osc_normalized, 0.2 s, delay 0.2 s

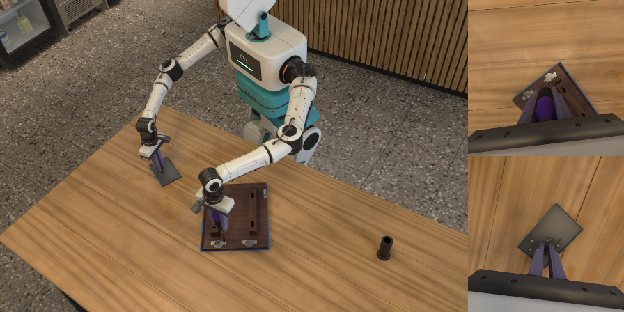R 584 -112 15, 0 0 -100, 88 47 0, 12. L 590 394 142, 0 0 -100, 38 -93 0, 31. Base. Camera 974 1223 1479, -34 -59 -74, -80 59 -10

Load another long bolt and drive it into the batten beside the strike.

[0.022, -0.045, 0.000, 0.000, 0.000, 0.000, 0.81, 0.000, 0.000, 0.000, 0.000, 0.000, 0.000, 0.63, 0.000, 0.000, 0.000]
